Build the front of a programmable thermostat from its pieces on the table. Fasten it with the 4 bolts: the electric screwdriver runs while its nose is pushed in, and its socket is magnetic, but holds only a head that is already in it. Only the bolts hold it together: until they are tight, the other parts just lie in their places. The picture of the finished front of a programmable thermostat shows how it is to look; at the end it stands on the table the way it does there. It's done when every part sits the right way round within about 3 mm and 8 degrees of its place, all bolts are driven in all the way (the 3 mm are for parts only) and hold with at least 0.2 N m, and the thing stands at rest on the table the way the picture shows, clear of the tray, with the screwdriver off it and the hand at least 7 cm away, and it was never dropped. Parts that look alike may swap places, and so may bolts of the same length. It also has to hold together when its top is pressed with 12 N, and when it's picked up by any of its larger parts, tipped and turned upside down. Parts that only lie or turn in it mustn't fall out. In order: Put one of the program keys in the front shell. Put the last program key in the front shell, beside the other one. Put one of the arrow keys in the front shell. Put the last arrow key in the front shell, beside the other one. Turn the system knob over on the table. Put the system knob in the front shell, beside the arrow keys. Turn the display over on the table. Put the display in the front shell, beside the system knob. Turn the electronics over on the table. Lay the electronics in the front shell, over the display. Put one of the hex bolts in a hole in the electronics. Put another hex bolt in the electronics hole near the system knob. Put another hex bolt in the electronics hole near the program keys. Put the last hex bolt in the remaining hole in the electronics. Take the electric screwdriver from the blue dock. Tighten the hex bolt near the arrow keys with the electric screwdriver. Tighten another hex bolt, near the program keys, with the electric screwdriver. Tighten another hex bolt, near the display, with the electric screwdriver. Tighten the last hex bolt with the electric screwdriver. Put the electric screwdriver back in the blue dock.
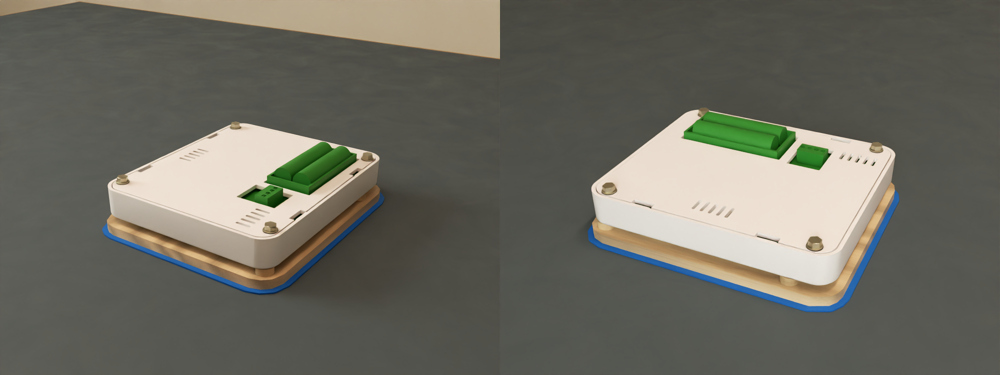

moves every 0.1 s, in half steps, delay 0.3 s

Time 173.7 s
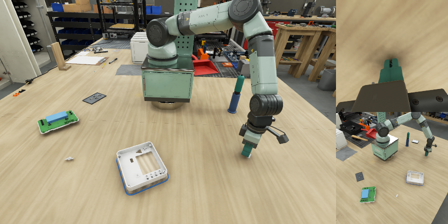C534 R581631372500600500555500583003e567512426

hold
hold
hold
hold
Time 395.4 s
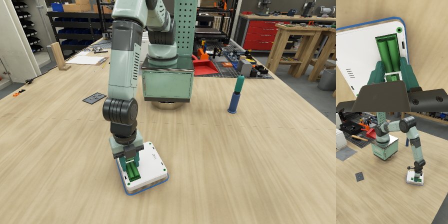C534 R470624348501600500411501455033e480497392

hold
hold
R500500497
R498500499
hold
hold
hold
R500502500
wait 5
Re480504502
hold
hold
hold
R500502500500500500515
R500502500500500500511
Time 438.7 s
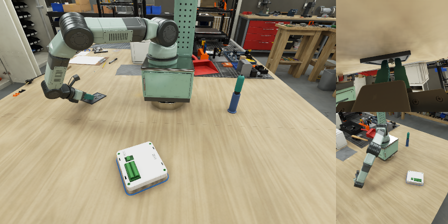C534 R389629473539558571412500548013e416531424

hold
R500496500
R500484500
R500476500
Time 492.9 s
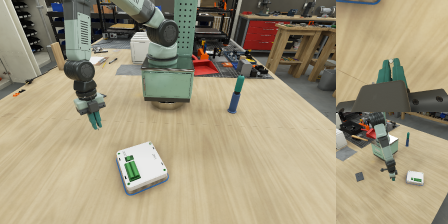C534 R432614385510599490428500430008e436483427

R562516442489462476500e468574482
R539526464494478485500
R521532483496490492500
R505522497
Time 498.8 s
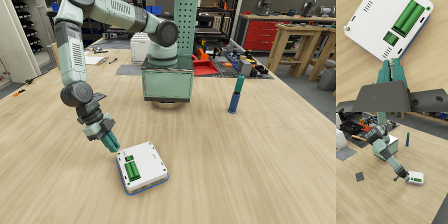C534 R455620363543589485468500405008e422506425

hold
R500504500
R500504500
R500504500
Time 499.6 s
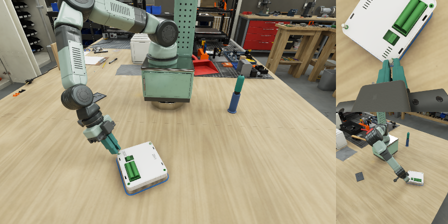C534 R455622363544589486469501405008e422508424

R500508500
hold
hold
hold
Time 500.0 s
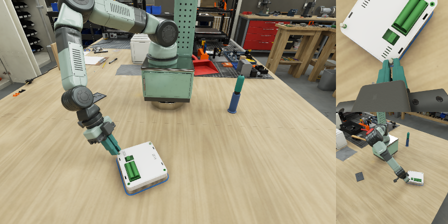C534 R455624363544589486469501405008e422509424

hold
hold
hold
hold
hold
R500500500500500500507
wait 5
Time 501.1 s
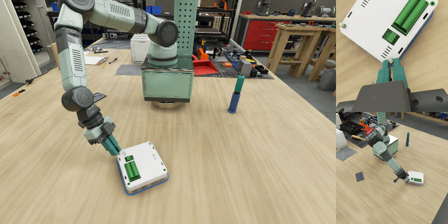C534 R455624363544589486469501405015e422510424

hold
hold
hold
hold
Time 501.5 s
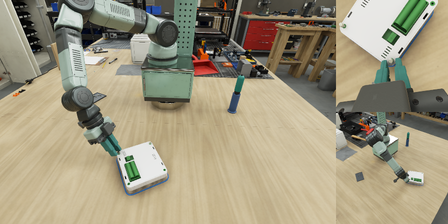C534 R455624363544589486469501405015e422510424

hold
hold
hold
hold
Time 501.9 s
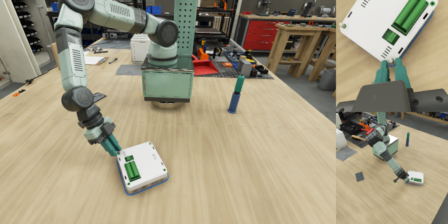C534 R455624363544589486469501405015e422510423

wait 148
R497494500
R494488501
R493484502
R493484502
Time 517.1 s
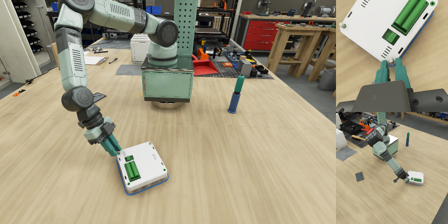C534 R455624363544589486469501405015e422510424

R488478506500504503500
R482470513502510507517
R461472533506526512500
R441482555511540519500
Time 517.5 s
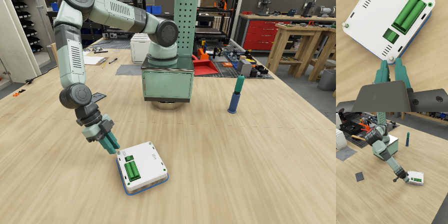C534 R454621363544589486469501405015e421508425

R425490571515550522500
R419494582520556523500
R416500586522558520500
R418504586525558520500
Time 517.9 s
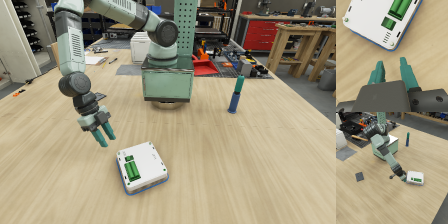C534 R446616370533593483453501412032e425496429

R422504588527558517500
R425502594530560517500
R434502596531560512500
R440502598532562508500
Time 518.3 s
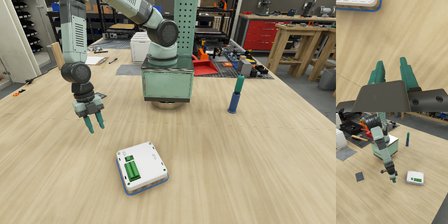C534 R429616387512599489421503439032e433485429

R444502602535562505500
R450500604536562500500
R458498604535564495500
R461496607535566492500
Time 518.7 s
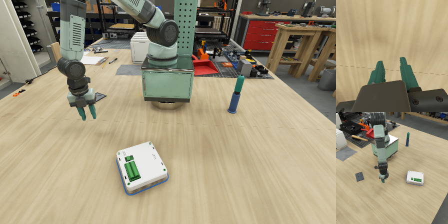C534 R414616408503600508402504481032e438483425

R468496607534564489500
R476496607532564485500
R479496606528564481500
R481496607526564477500
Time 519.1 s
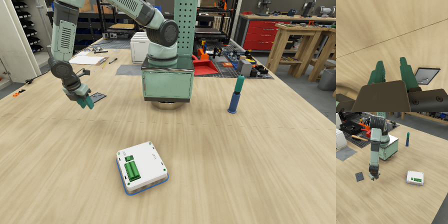C534 R404615430515594529404506529032e433489424

R486496607524564473500
R490496605522566472500
R494500600518566471500
R494506597514562470500
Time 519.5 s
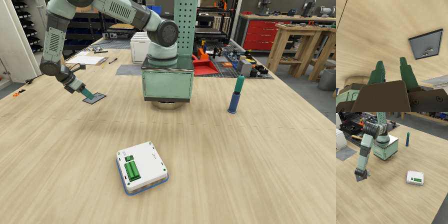C534 R399614453543583535429506571032e421499432

R496522582508552473500
R497538562505542478500
R498546534502526488500
R500540513501510496500
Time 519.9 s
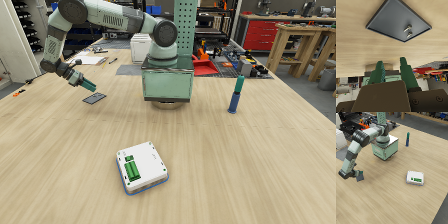C534 R397614474572567518471506596032e408514449

R500524500
hold
R500502500
hold
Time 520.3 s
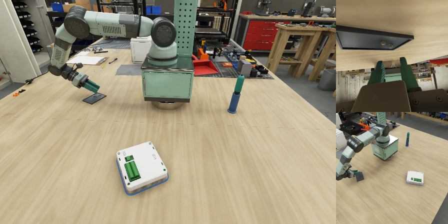C534 R397623483581558503492506600032e403529462

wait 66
R500502500500500500495
R499510502500504500500
R500518503500506500500
R502520504500504500495
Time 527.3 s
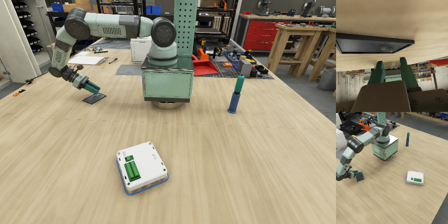C534 R397624483581559503492505600032e402530462

R500516503500502500500
R500514500500502500495
R501510498
R500506500500500500496
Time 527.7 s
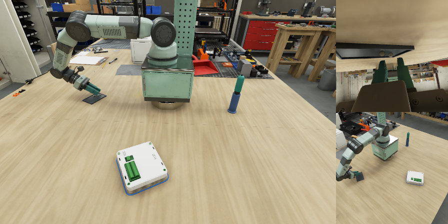C534 R397627483581558501495505600022e402533463

hold
R500500500499500502496
hold
R500500500500500500497
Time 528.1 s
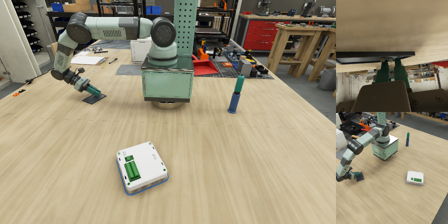C534 R397629483581558500496505600013e402535464

hold
hold
hold
R500492500
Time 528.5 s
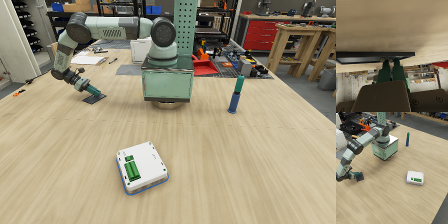C534 R397629483581559500496506600008e402535464

R500480500
R501474498
R501474498
R501482498
hold
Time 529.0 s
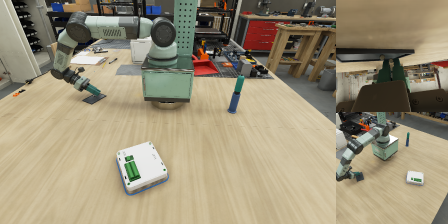C534 R397627483581559500496506600008e402533464

hold
hold
hold
hold
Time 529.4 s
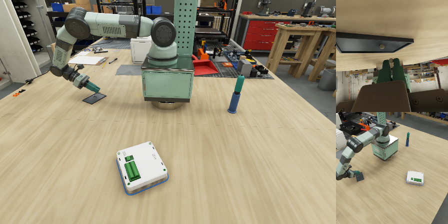C534 R397623483581559500496506600008e402529463

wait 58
R500498500
R500482497500498500500
R499464492500494503500
R498452473499480507500
R499450453497464513500
R498462429495448519500
R495482417491440524500
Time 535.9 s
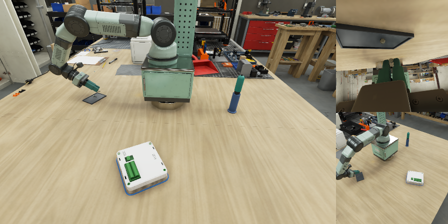C534 R397620482581559502494506600008e403526462

R493496403488432524500
R495504401484430523500
R497506398481430521500
R498506396479430519500
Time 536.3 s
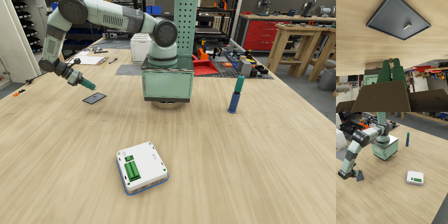C534 R397612469567570525460506592008e411510445

R503506397479432517500
R508504394476432514500
R512502395474432510500
R516502390474432507500
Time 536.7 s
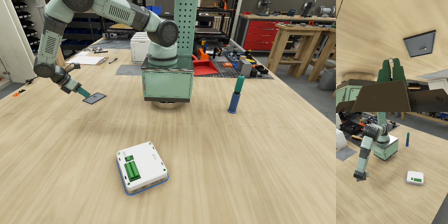C534 R396613448538583542420506559008e423500428

R522502392473434504500
R529500393473436502500
R536498391473436496500
R541500394475438493500
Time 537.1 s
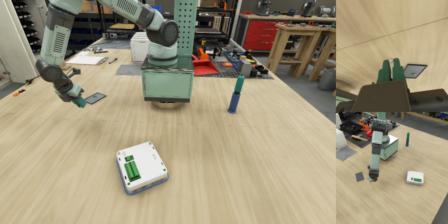C534 R399614425509592538401506511008e435492420

R548500395476438491500
R554500397478440490500
R559500401477440487500
R563500405480442484500
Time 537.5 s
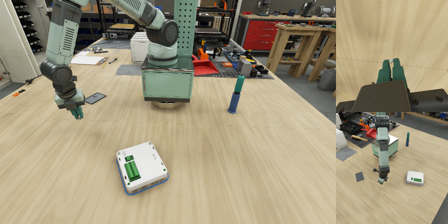C534 R406614402497598520407505463008e440487418

R567500407483442483500
R571504408484442482500
R574504411488444480500
R575502416491446480500e488542480
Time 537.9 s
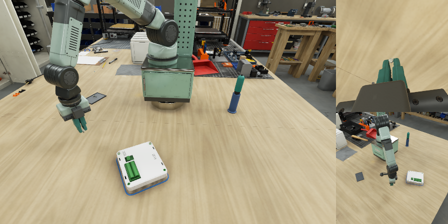C534 R418614381501600504432504426008e439488419

R582500417492446478500
R582498423492448478500
R584498424495448478500
R583498428499450479500
